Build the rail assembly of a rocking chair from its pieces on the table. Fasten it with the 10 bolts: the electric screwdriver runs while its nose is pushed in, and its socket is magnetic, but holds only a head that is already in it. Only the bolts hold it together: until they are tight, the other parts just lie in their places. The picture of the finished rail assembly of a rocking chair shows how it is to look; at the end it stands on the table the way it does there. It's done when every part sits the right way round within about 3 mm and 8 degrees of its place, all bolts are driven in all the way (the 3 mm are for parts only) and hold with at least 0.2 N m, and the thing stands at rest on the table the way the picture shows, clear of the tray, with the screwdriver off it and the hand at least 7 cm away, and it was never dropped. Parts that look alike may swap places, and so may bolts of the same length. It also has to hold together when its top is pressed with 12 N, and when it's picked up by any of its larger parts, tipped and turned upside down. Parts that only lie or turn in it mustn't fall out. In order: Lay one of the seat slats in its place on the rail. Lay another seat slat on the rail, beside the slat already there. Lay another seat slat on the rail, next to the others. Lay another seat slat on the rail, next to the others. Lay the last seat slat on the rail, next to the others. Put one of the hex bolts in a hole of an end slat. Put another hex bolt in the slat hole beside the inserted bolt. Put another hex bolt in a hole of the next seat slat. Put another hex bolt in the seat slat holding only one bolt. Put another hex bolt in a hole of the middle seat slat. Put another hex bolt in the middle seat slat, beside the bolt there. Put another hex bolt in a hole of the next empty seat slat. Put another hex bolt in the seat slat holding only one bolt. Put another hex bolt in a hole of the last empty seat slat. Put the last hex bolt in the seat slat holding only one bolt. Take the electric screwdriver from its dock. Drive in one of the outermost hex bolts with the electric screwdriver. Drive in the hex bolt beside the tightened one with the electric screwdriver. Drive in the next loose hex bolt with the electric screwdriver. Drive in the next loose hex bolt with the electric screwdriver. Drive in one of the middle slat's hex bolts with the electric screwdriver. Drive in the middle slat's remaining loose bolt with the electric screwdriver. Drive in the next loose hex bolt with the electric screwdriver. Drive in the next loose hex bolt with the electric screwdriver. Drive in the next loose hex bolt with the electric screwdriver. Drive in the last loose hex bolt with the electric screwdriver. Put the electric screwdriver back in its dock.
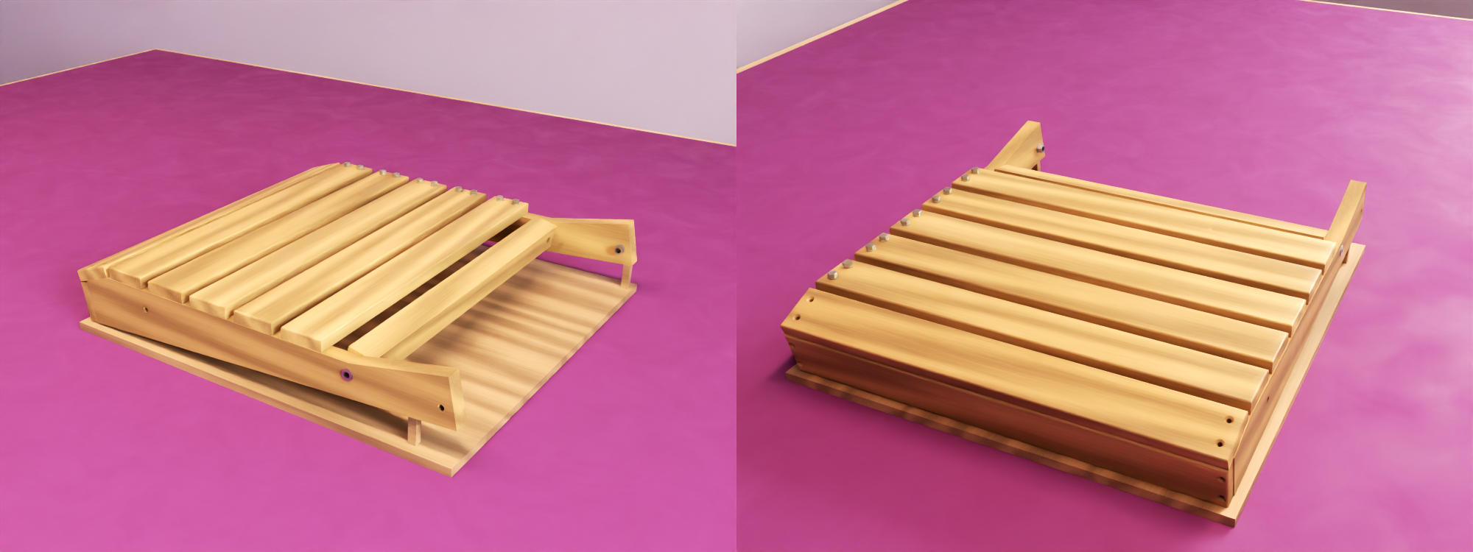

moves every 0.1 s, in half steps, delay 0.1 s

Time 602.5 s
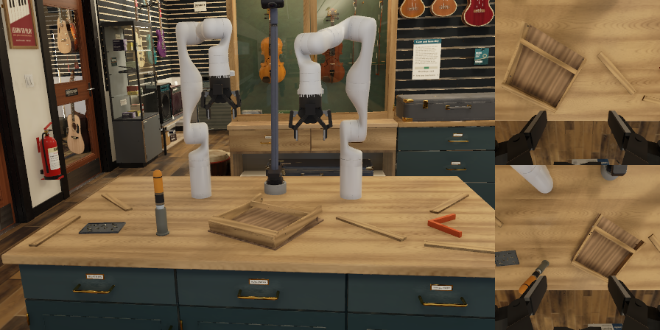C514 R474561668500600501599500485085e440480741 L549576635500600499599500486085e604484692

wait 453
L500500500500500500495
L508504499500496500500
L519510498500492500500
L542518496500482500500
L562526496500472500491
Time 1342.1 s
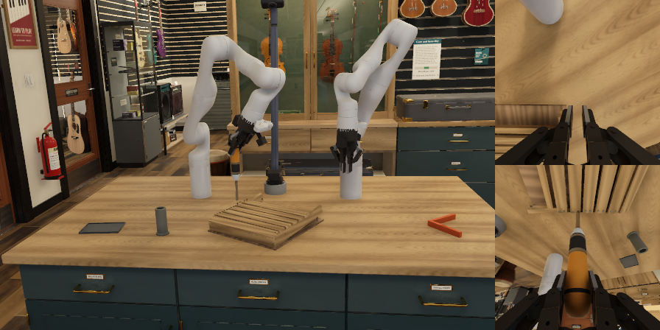C514 R482591666458584534438500422031e471497696 L586611664498600500578501438014e644490700

R502508499
R500506500
R500504500
R500502500
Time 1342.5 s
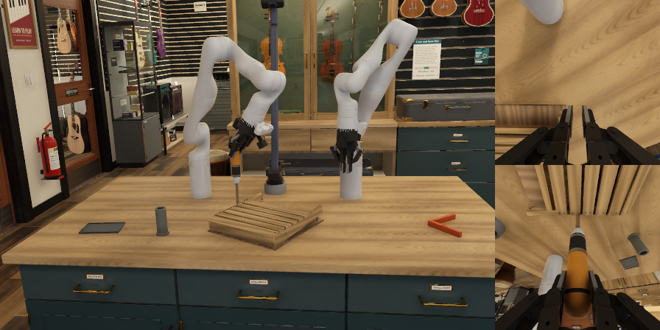C514 R482593666458584534438500422031e471497696 L586611664498600500578501438014e644490700

R500504500
hold
R500506500
hold
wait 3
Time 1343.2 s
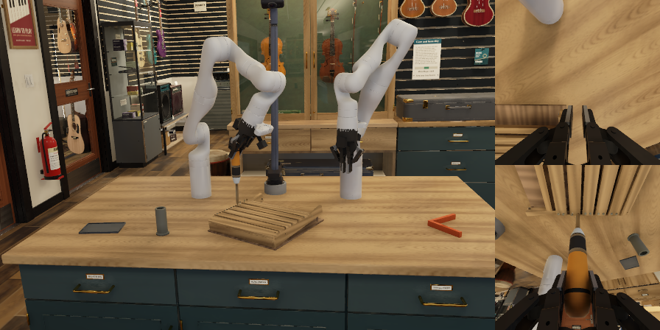C514 R482593666458584534438500422031e471497696 L586611664498600500578501438014e644490700

R500506500
hold
hold
R500504500
R500506500
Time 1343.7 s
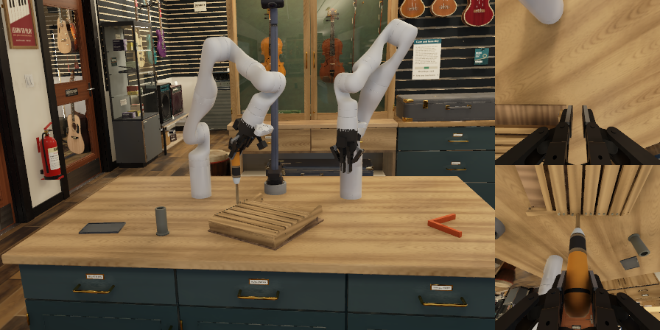C514 R482593666458584534438501422031e471497695 L586611664498600500578501438014e644490700

hold
R499506498
R499506498
R499508498
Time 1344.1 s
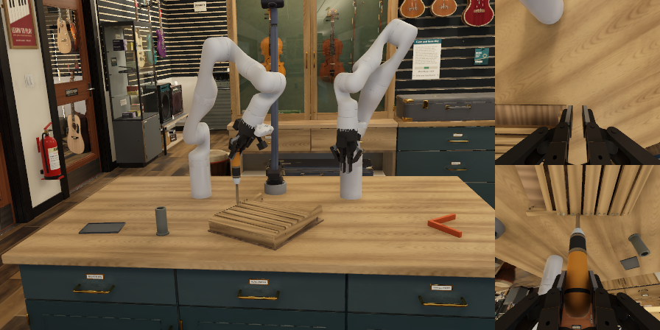C514 R482594666458584535438501422031e471497695 L586611664498600500578501438014e644490700

R500510500
R500512500
R500514500
hold
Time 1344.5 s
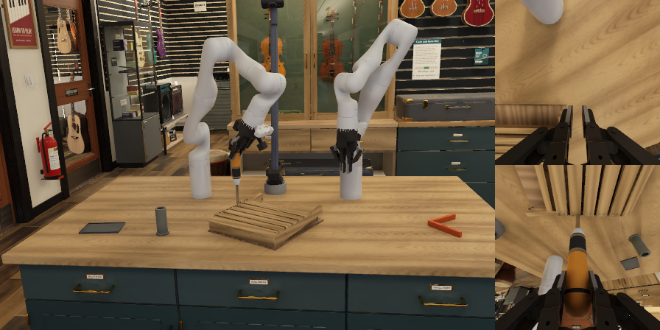C514 R482594666458584534438501422031e472498695 L586611664498600500578501438014e644490700

hold
hold
hold
hold
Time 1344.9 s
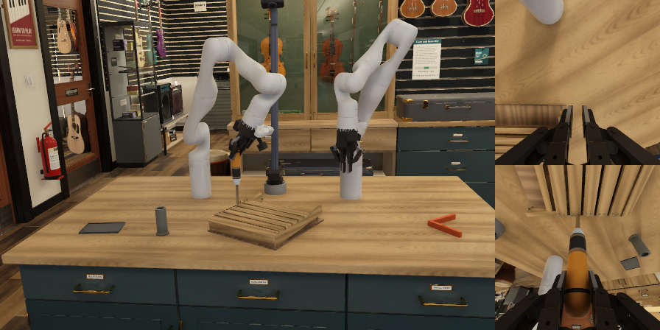C514 R482594666458584534438501422031e472498695 L586611664498600500578501438014e644490700

hold
hold
hold
hold
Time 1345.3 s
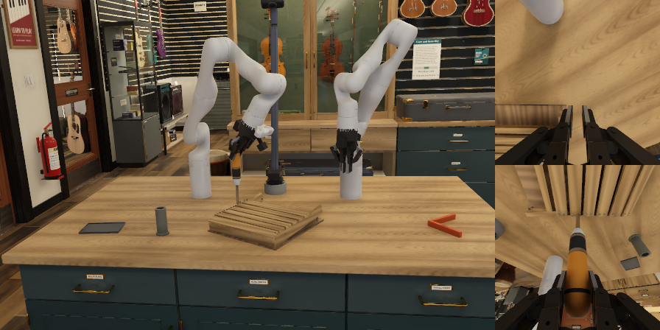C514 R482594666458584534438501422031e472498695 L586611664498600500578501438014e644490700

R500510500
R501510502
hold
hold
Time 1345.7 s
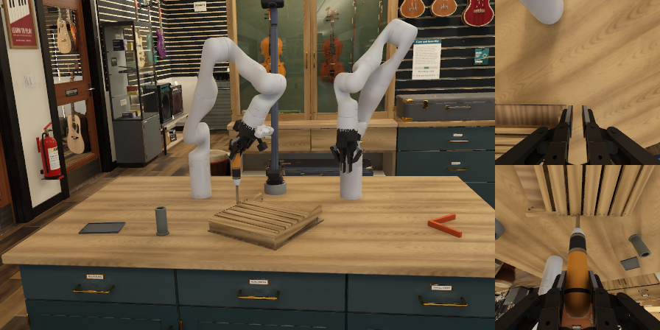C514 R482595666458584534438500422031e472498695 L586611664498600500578501438014e644490700

hold
hold
R500510500
hold
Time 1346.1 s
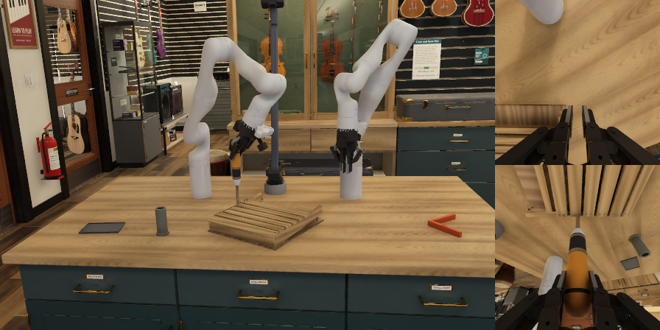C514 R482595666458584534438500422031e472498695 L586611664498600500578501438014e644490700

hold
hold
hold
R499510498
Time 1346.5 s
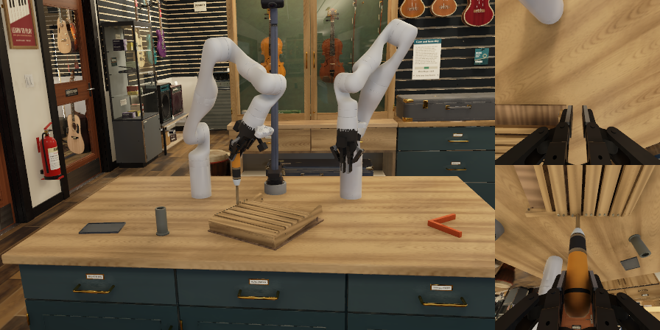C514 R482595666458584534438500422031e472498695 L586611664498600500578501438014e644490700

hold
R499510498
hold
R498512501
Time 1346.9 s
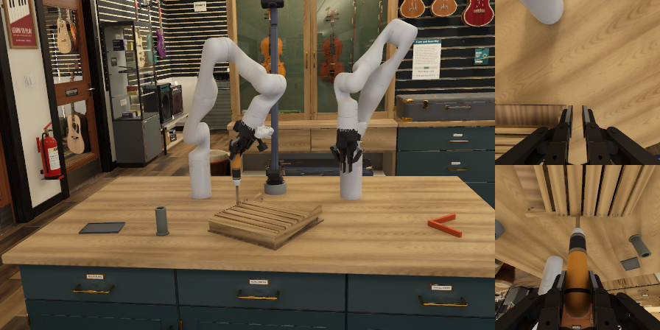C514 R482595666458584534438501422031e472498695 L586611664498600500578501438014e644490700

hold
R500512500
hold
R500512500
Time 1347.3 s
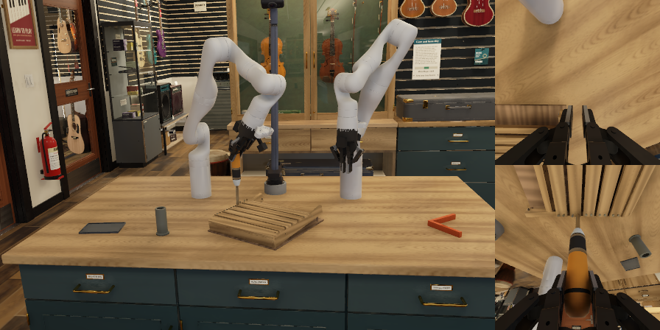C514 R482595666458584534438501422031e472498695 L586611664498600500578501438014e644490700

hold
hold
R499512498
hold
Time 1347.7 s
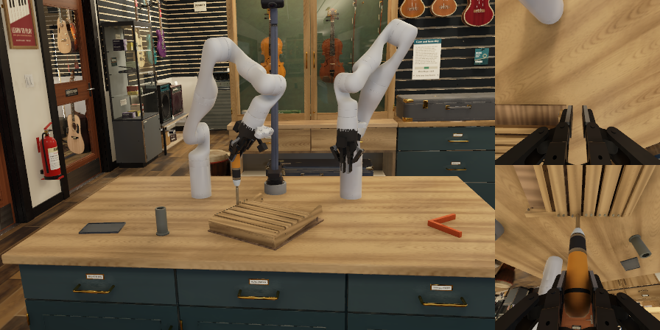C514 R482595666458584534438501422031e472498695 L586611664498600500578501438014e644490700

R500512500
hold
R498514501
hold
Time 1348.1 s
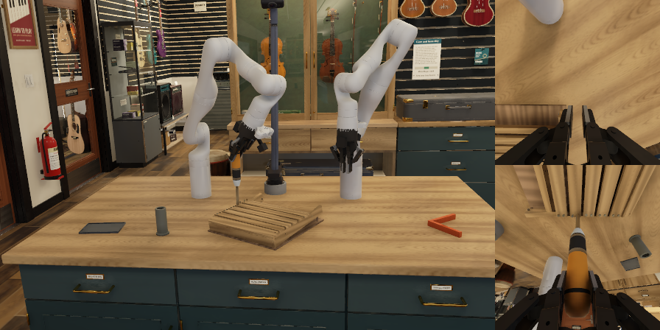C514 R482595666458584534438501422031e472498695 L586611664498600500578501438014e644490700

hold
hold
hold
hold
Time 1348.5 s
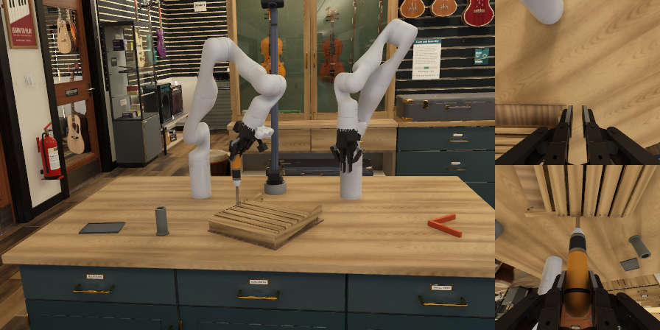C514 R482596666458584534439501421031e472498695 L586611664498600500578501438014e644490700

R499514498
hold
hold
hold
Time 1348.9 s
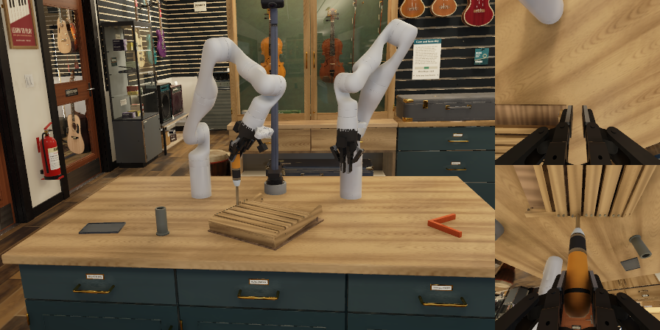C514 R482596666458584534438501422031e472498695 L586611664498600500578501438014e644490700

hold
hold
hold
hold
hold
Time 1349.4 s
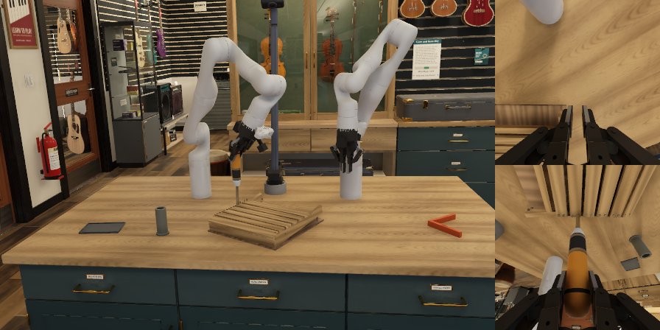C514 R482596666458584534438501422031e472498695 L586611664498600500578501438014e644490700

R500512500
R500506500
R500498500
R499488498
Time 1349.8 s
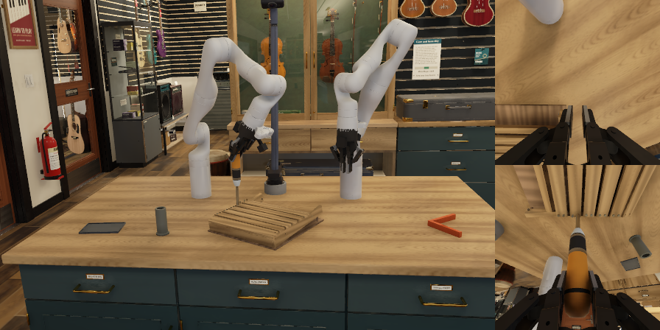C514 R482595666458584534438500422031e472498695 L586611664498600500578501438014e644490700

R501480502
R505468506
R508458514
R510470517
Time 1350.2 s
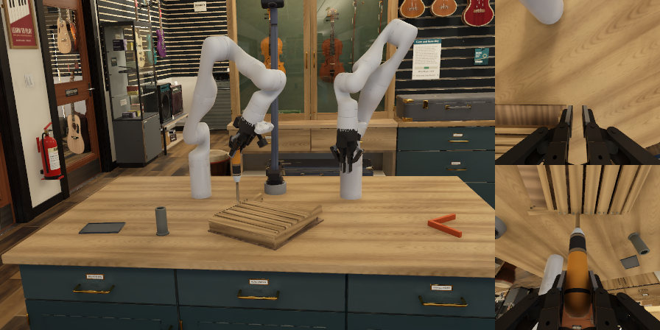C514 R483590667458584534438500422031e471497696 L586611664498600500578501438014e644490700

R507482515
R503490507
R501496502
hold
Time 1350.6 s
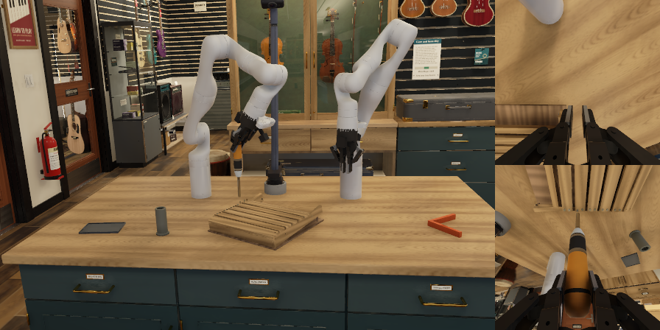C514 R484587669458584534438500422031e471495699 L586611664498600500578501438014e644490700

hold
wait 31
R500502500
R503512501
R503518501
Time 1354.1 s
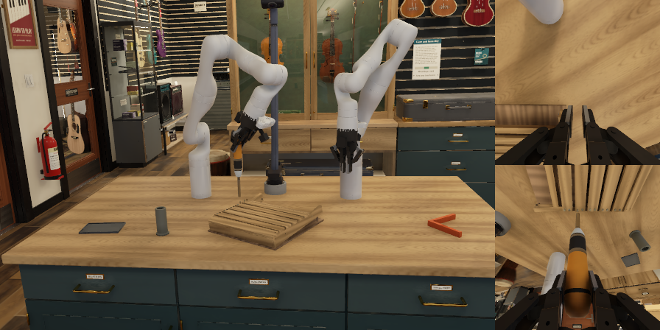C514 R484588669458584534438500422031e471495699 L586611664498600500578501438014e644490700

R502518499
R502512499
R500508500
R500506500
